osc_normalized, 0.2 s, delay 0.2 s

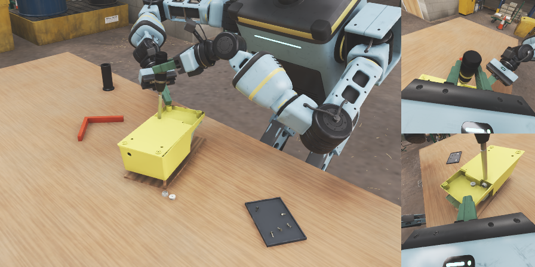R 456 -189 127, 29 83 -48, 95 -32 2, 0. L 520 -134 269, 42 -83 -37, -90 -43 -6, 32. Base. Camera 1160 668 656, -61 -61 -51, -71 70 0

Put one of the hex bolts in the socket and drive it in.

[0.000, 0.000, 0.000, 0.000, 0.000, 0.000, 1.00, 0.000, 0.000, 0.000, 0.000, 0.000, 0.000, 0.59, 0.000, 0.000, 0.000]
